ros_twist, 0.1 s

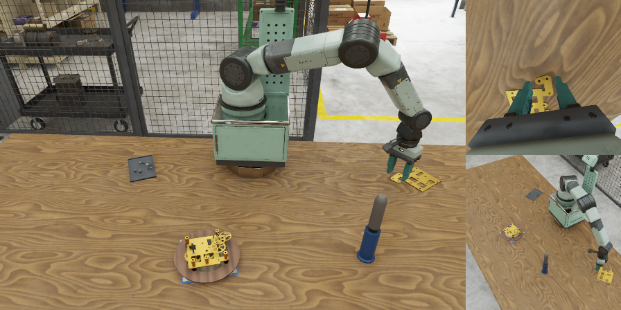R 75 512 34, 0 0 -100, -73 -68 0, 46. Camera 1105 63 806, -82 -10 -57, -10 99 -3

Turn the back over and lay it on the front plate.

twist: {linear: {x: -0.004, y: 0.007, z: -0.025}, angular: {x: 0.00, y: 0.00, z: 0.00}}
gripper: {position: 0.046}
